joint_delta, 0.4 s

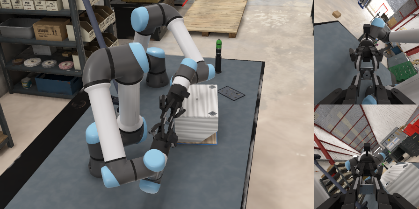R joints -54 16 123 25 57 -149, 362 -386 264, -1 94 34, 71 24 -66, 30. L joints 47 33 91 171 45 17, 348 -336 266, -16 -87 -48, -70 -24 67, 26. Camera 736 -1582 1143, -28 80 -53, 95 29 -6

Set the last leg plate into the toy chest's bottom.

R500500500500500500494 L500500500500500500495
